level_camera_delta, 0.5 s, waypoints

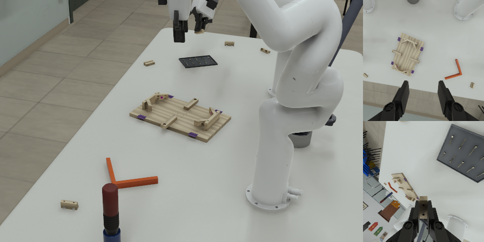R 106 716 1973, -16 74 -65, 71 55 45, 14. L 18 503 1352, 10 99 9, -13 10 -99, 55. Camera 896, 2 51 86, 100 -4 0

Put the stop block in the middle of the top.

R478475379468487524486 L469537522533452455498
